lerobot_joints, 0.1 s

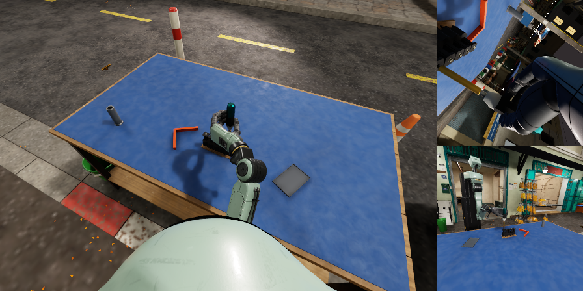R joints 24 -1 130 48 -58 -124, 625 -99 235, 92 -37 -10, 37 93 -3, 24, tips 17 31 149, 27 74 150, 5 74 150, -17 74 146. Torso joints 549. Base. Camera 104 -7 762, 61 -6 -79, -10 -100 0
{"j1.pos": 23.9, "j2.pos": -1.3, "j3.pos": 130.3, "j4.pos": 48.1, "j5.pos": -57.9, "j6.pos": -123.7, "grip.pos": 21, "thumb_x.pos": 16.7, "thumb_y.pos": 31.4, "thumb_z.pos": 148.9, "index_x.pos": 27.4, "index_y.pos": 74.1, "index_z.pos": 150.2, "middle_x.pos": 5.5, "middle_y.pos": 74.2, "middle_z.pos": 149.7, "ring_x.pos": -16.7, "ring_y.pos": 73.8, "ring_z.pos": 146.2, "t1.pos": 549.5, "forward.pos": 0.0, "left.pos": 0.0, "turn_left.pos": 0.0}

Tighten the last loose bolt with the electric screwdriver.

{"j1.pos": 23.9, "j2.pos": -1.6, "j3.pos": 130.1, "j4.pos": 48.3, "j5.pos": -57.8, "j6.pos": -124.1, "grip.pos": 7, "thumb_x.pos": 20.6, "thumb_y.pos": 68.9, "thumb_z.pos": 135.4, "index_x.pos": 26.3, "index_y.pos": 52.1, "index_z.pos": 141.7, "middle_x.pos": 6.5, "middle_y.pos": 63.7, "middle_z.pos": 145.2, "ring_x.pos": -16.7, "ring_y.pos": 67.8, "ring_z.pos": 144.2, "t1.pos": 549.3, "forward.pos": 0.0, "left.pos": 0.0, "turn_left.pos": 0.0}
